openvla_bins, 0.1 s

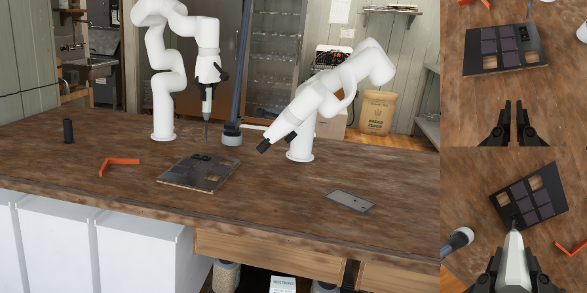R -50 -205 1446, -4 94 35, -73 21 -65, 34. L 158 -1 1335, -55 63 54, 49 -28 82, 8. Camera 604, 5 -94 -35

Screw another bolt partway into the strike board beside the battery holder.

128 128 128 128 128 128 0 143 132 119 124 125 117 26
